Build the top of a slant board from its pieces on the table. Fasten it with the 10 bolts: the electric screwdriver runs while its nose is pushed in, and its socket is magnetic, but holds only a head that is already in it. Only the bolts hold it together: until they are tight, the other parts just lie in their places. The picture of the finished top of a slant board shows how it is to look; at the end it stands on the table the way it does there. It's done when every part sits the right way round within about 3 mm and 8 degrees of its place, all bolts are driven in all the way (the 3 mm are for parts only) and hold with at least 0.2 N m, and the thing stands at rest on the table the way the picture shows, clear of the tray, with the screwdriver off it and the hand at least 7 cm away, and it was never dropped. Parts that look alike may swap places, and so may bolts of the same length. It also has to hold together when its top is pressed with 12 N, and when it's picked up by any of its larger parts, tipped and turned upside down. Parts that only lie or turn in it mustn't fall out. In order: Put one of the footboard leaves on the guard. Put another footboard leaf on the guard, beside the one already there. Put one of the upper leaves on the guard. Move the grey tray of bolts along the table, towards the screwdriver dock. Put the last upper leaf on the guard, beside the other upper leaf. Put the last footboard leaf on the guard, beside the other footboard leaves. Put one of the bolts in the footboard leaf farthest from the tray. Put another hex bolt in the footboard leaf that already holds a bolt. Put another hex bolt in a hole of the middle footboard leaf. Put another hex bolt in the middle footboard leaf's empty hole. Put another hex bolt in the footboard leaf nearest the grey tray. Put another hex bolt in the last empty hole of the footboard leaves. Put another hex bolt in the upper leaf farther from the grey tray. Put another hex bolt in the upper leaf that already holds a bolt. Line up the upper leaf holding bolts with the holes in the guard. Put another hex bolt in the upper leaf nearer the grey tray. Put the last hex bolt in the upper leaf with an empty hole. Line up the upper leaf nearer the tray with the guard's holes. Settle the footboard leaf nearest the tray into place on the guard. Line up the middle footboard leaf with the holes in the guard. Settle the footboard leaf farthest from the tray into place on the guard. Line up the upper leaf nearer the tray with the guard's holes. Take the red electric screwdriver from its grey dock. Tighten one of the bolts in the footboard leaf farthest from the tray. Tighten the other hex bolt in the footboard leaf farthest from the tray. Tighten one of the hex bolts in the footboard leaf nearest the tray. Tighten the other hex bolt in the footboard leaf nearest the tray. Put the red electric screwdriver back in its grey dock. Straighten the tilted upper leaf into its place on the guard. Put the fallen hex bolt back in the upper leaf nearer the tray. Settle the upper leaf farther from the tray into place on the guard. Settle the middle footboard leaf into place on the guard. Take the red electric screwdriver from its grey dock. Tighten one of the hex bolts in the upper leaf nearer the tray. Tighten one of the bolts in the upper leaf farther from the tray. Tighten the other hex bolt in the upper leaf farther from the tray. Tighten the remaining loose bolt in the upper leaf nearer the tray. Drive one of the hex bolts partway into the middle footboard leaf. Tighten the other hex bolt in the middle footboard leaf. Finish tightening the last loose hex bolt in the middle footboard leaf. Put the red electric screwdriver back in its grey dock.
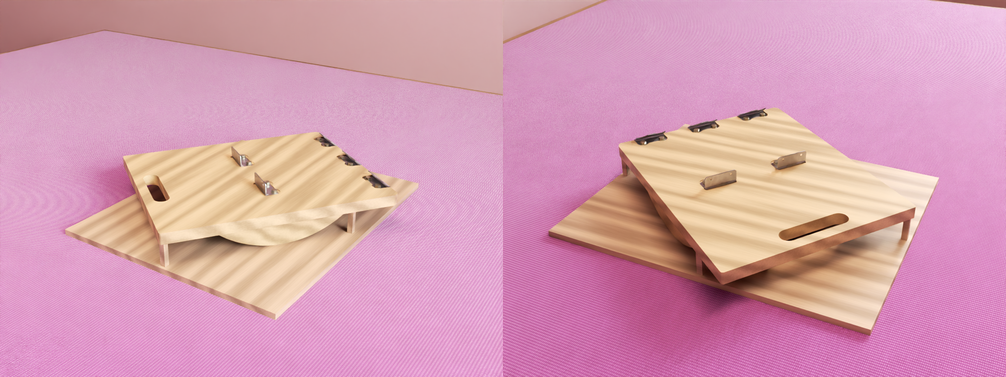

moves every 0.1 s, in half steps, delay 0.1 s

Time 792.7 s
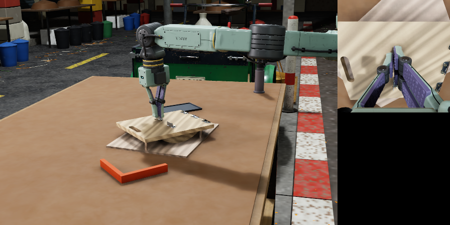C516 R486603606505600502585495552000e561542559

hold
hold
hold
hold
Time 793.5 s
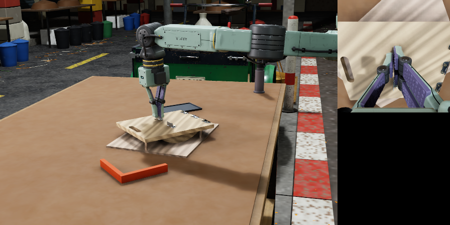C516 R486603606505600503585494552000e561542559

hold
R500500500
hold
hold
hold
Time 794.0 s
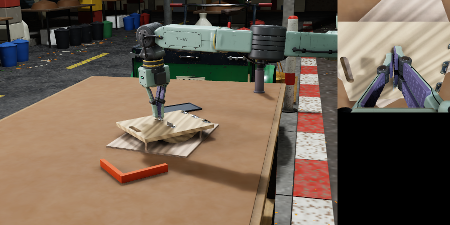C516 R486603606505600504585494552000e561543558

hold
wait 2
R499500501497500500500
hold
hold
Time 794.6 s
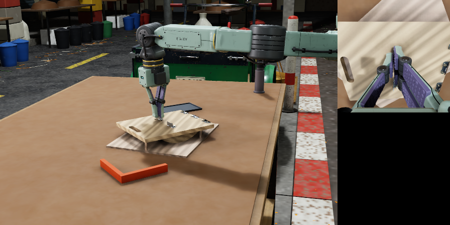C516 R486603607505600503585495552000e561543558

hold
hold
hold
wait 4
R501502499500500497500
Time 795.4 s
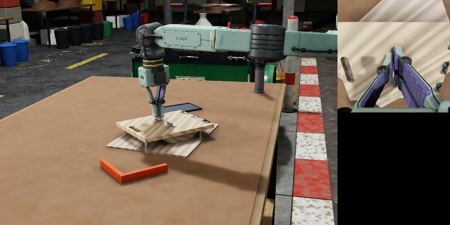C516 R486603607505600503585495552000e561542559

hold
hold
hold
hold
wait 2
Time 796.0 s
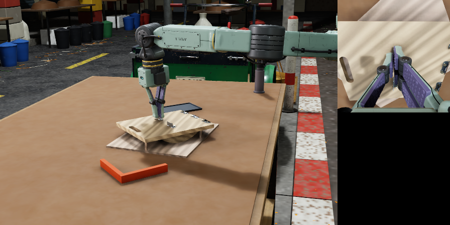C516 R486603606506600503585494552000e561543559

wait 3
R500500500501500501500
R500498500503500503500
R501498499503500503500
hold
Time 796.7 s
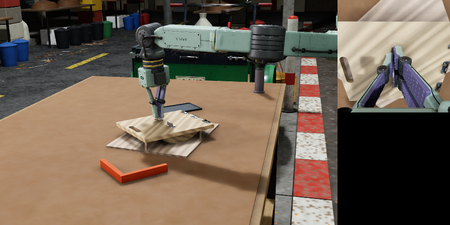C516 R486603606505600504585494552000e561543558

hold
hold
hold
hold
hold
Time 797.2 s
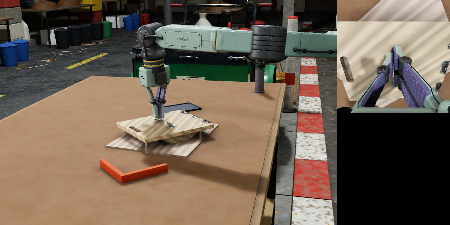C516 R486603606504600504585494552000e561543558

hold
hold
R499502501499500501500
R499502501497500503500
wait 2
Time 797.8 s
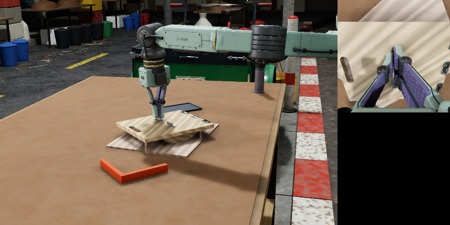C516 R486603606503600503585495552000e561543558

hold
hold
hold
hold
hold
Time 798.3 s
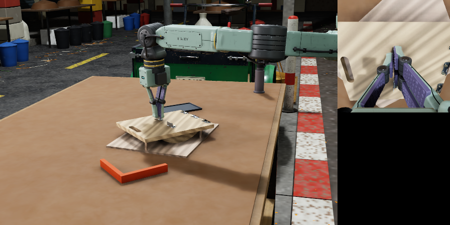C516 R486603606503600503585496552000e562542558

hold
R500502500
R500508500
R500508500
R500504500
